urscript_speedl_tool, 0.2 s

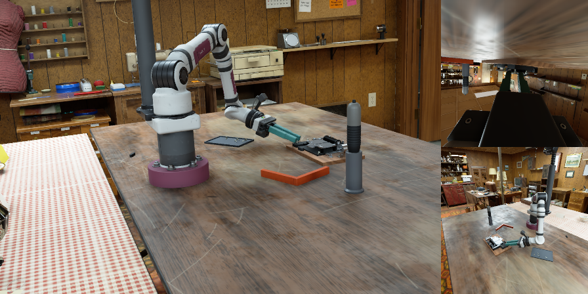R 211 412 1661, 77 33 -54, 58 0 82, 14. Camera 450, -2 25 97, 100 7 0

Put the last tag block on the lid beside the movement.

speedl(in_tool([-0.033, -0.003, -0.059, 0.07, 0.09, 0.07]), a=5)
rq_move(209)
